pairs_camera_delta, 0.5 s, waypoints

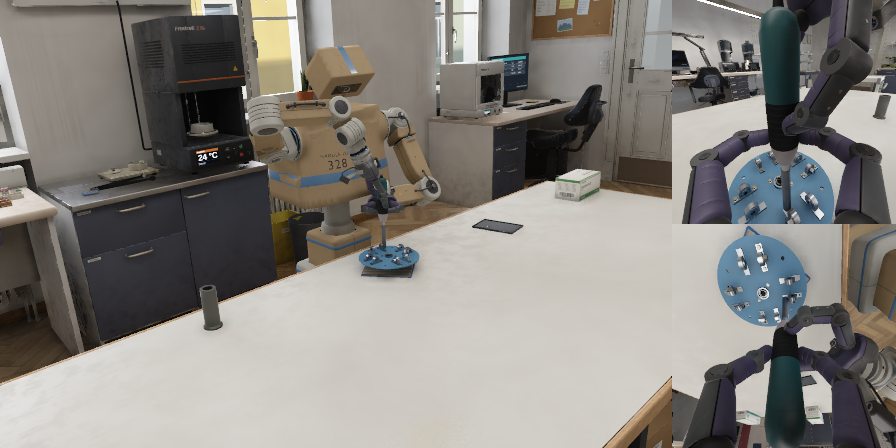R 138 -65 1636, 42 82 40, -33 -27 90, 24, tips 0 -19 145, 0 21 146. L 141 -36 1636, -6 31 -95, -100 4 7, 24, tips 0 21 129, 0 -20 130. Base. Camera 643, -7 -95 -31

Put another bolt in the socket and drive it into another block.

R: position x=+0 y=+4 z=+2 grip=-15 thumb thumb_x=+0 thumb_y=+27 thumb_z=-13 index index_x=+0 index_y=-40 index_z=-23 | L: position x=-1 y=+4 z=+2 rotation rx=+0.0 ry=-0.1 rz=+0.0 grip=-15 thumb thumb_x=+0 thumb_y=-16 thumb_z=-9 index index_x=+0 index_y=+26 index_z=-16 | base forward=+0 left=+0 turn_left=+0.0
